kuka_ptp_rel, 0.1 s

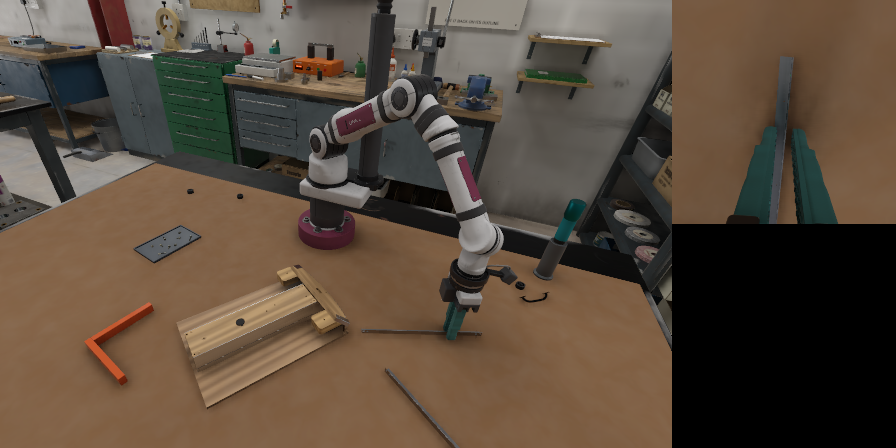R joints -60 52 88 -12 46 115, 233 394 15, 0 0 -100, 92 39 0, 14. Camera 785 337 599, -78 -30 -55, -39 92 4

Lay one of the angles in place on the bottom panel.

GRIP(0.0)
